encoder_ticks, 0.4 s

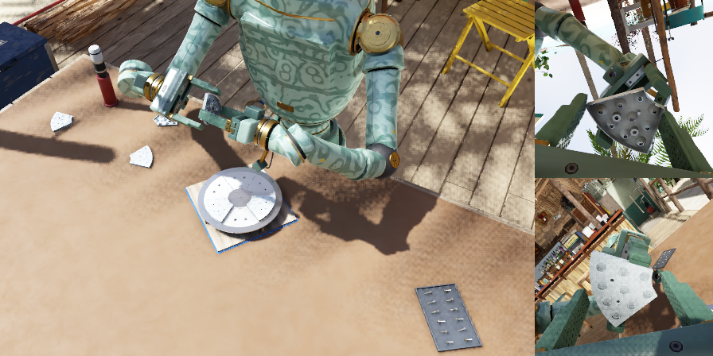R joints 54 12 -15 102 124 -88 15, 530 -8 289, -1 100 -2, 87 0 -50, 79. L joints 57 25 -28 104 130 -69 -57, 526 12 279, 0 -100 0, 87 0 50, 77. Torso joints 204. Base. Camera 1171 527 976, -57 -34 -75, -51 86 0
2665,2180,1874,3213,3461,1046,2215,79,2697,2329,1725,3227,3526,1264,1395,77,204,0,0,2048

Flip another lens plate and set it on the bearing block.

2664,2181,1874,3213,3461,1046,2215,58,2699,2329,1725,3225,3527,1263,1395,96,204,0,0,2048
